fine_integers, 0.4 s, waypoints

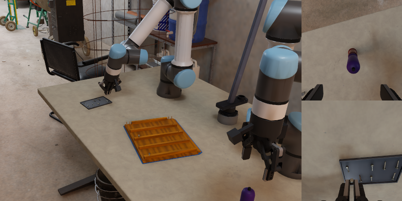R 442 -462 841, 0 -42 -91, 100 -1 0, 6. L 543 581 1056, 0 0 -100, -26 -97 0, 85. Camera 1157 989 1547, -51 -75 -43, -83 55 4
44234,-46203,84075,19934,19756,-4323,602,54280,58068,105641,-31146,4085,-75,8540

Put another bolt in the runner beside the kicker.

44880,-35123,85482,23385,21235,262,498,54267,58085,105648,-31160,4085,-15,8540
